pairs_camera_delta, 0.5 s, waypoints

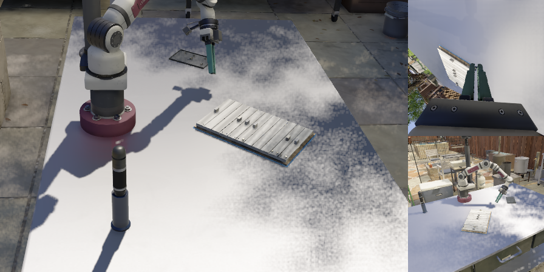R 28 -227 1870, 8 99 -7, 39 4 92, 6. Camera 925, 7 -83 -56

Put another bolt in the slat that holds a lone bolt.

position x=+27 y=+49 z=-81 rotation rx=-13.8 ry=-34.2 rz=+3.6 grip=-6
